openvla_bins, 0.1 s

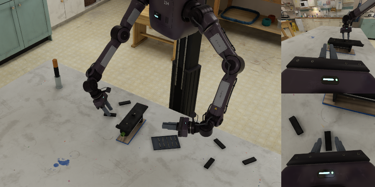R -187 107 1993, 48 73 49, -12 60 -79, 44. L 124 164 1701, -98 -6 21, 21 -51 83, 10. Base. Camera 1332, 1 -79 -61

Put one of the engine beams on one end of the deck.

128 131 130 127 128 128 103 128 128 128 128 128 128 23 128 128 128
